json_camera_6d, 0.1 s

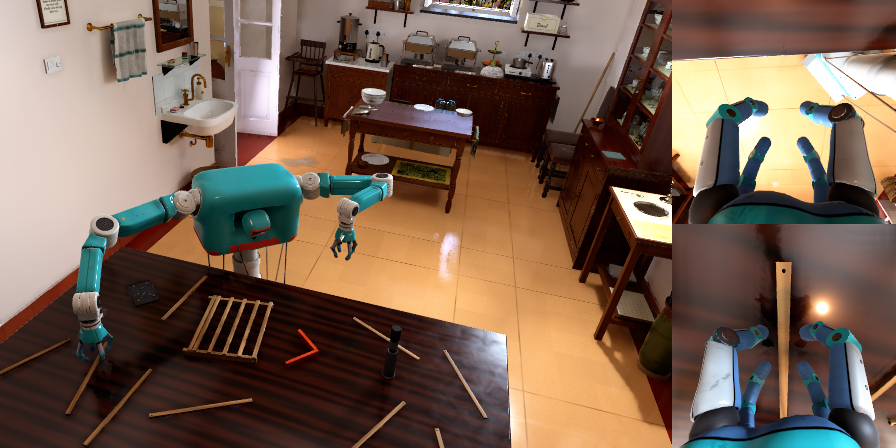R -801 435 1704, -8 87 49, 71 39 -59, 50, tips 0 -32 123, 32 0 123, 0 32 123, -32 0 123. L 31 123 2112, -8 87 49, -89 16 -43, 49, tips 0 32 123, 31 0 123, 0 -31 123, -31 0 123. Base. Camera 2069, 8 -87 -49
{"right": {"position": [-0.801, 0.435, 1.704], "rotation": [0.698, -0.300, 0.650, 0.711, 0.389, -0.585], "gripper": 0.050, "thumb": [0.000, -0.032, 0.123], "index": [0.032, 0.000, 0.123], "middle": [0.000, 0.032, 0.123], "ring": [-0.032, 0.000, 0.123]}, "left": {"position": [0.031, 0.123, 2.112], "rotation": [0.456, 0.469, -0.756, -0.887, 0.163, -0.433], "gripper": 0.049, "thumb": [0.000, 0.032, 0.123], "index": [0.031, 0.000, 0.123], "middle": [0.000, -0.031, 0.123], "ring": [-0.031, 0.000, 0.123]}, "base": [0.000, 0.000, 0.000]}

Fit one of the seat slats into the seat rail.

{"right": {"position": [-0.803, 0.446, 1.711], "rotation": [0.698, -0.300, 0.651, 0.712, 0.389, -0.585], "gripper": 0.050, "thumb": [0.000, -0.031, 0.123], "index": [0.032, 0.000, 0.123], "middle": [0.000, 0.032, 0.123], "ring": [-0.032, 0.000, 0.123]}, "left": {"position": [0.031, 0.123, 2.112], "rotation": [0.456, 0.469, -0.756, -0.887, 0.164, -0.432], "gripper": 0.049, "thumb": [0.000, 0.032, 0.123], "index": [0.032, 0.000, 0.123], "middle": [0.000, -0.031, 0.123], "ring": [-0.031, 0.000, 0.123]}, "base": [0.000, 0.000, 0.000]}
